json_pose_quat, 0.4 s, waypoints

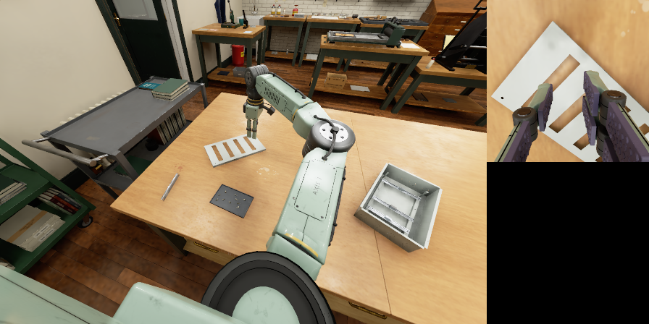R 841 161 871, 0 0 -100, -100 10 0, 30. Base. Head 17 47. Camera 232 23 1335, 65 20 -73, 29 -96 0
{"arm": {"position": [0.841, 0.161, 0.871], "rotation": [0.001, -0.672, 0.741, 0.001], "gripper": 0.030}, "base": [0.000, 0.000, 0.000], "head": [0.298, 0.822]}

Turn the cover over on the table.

{"arm": {"position": [0.802, 0.179, 0.869], "rotation": [0.002, -0.855, 0.518, -0.001]}, "head": [0.294, 0.822]}
